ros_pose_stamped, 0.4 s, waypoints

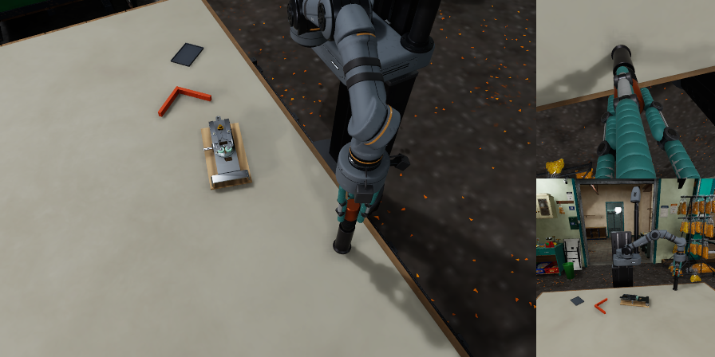R 349 500 171, 0 1 -100, 50 -87 -1, 36. Base. Camera 740 888 1025, -25 -53 -81, -90 44 -2
pose: {position: {x: 0.3489, y: 0.4995, z: 0.1706}, orientation: {x: -0.966, y: -0.259, z: 0.000, w: 0.004}}
gripper: {position: 0.0355}
base: {forward: 0.0000, left: 0.0000, turn_left: 0.000}

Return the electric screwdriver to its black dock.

pose: {position: {x: 0.3489, y: 0.4995, z: 0.1706}, orientation: {x: -0.966, y: -0.259, z: 0.000, w: 0.005}}
gripper: {position: 0.0537}
